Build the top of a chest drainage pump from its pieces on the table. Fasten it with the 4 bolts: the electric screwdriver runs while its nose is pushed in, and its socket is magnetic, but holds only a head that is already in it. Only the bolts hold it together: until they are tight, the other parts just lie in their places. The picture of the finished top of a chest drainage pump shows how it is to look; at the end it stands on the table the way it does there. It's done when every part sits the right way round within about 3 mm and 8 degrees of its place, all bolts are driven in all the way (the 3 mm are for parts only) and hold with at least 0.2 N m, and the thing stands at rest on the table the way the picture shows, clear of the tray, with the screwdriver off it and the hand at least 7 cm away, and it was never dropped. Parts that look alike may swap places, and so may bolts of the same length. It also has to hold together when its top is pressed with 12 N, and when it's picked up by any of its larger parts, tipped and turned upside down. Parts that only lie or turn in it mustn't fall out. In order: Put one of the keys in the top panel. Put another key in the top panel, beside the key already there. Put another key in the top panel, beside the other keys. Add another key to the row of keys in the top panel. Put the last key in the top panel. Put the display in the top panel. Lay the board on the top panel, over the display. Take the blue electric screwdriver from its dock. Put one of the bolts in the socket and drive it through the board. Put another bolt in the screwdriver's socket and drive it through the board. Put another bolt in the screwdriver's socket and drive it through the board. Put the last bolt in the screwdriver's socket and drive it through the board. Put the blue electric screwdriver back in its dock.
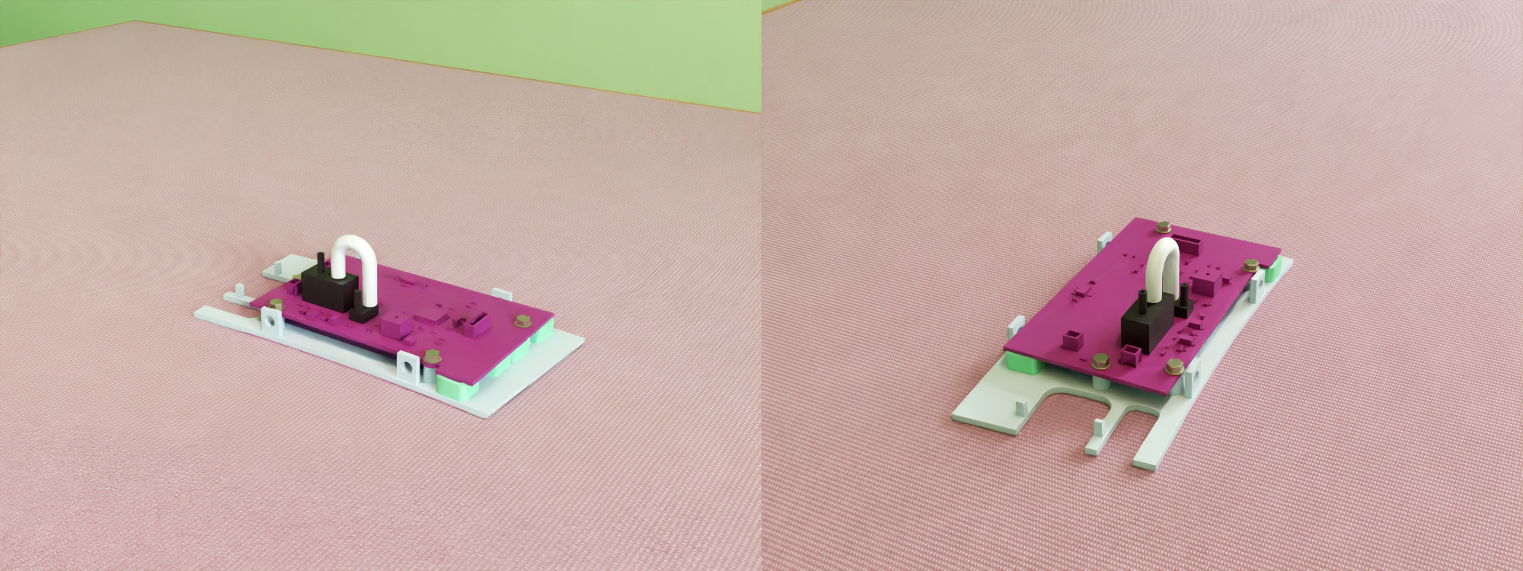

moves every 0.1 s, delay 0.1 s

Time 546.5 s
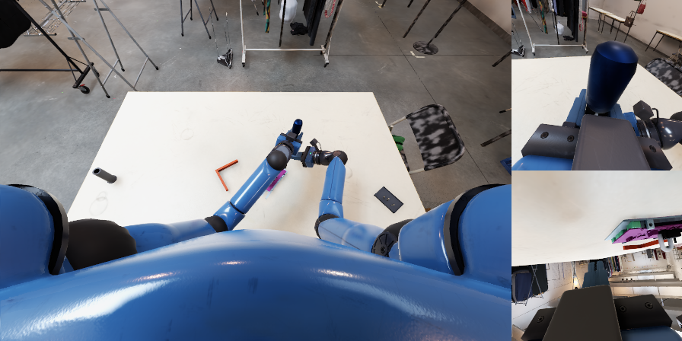C563 R544689367422549538457500410003e564649269 L547654374546533582587499451036e467648267 E500563

L502499498
L502499500
hold
L499498501
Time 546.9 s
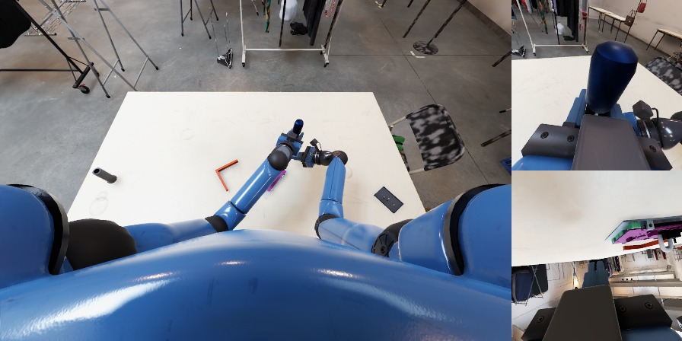C563 R544689367422549538457500410003e564649269 L547654374546533582587500451036e468648267 E500563

hold
L499498500
L499498499
hold
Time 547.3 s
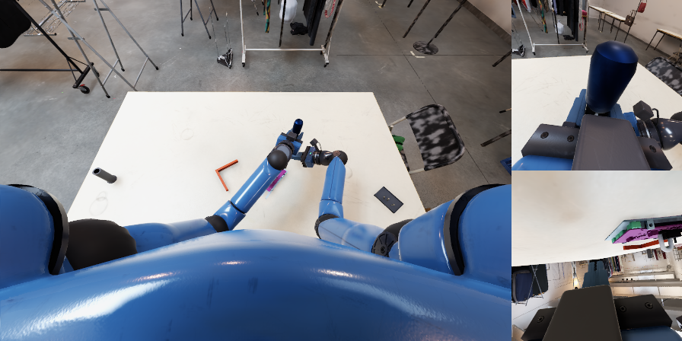C563 R544689367422549538457500410003e564649269 L547654374546533582587499451036e467648267 E500563

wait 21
R499501500500500500514
R499501500500500500513
hold
hold
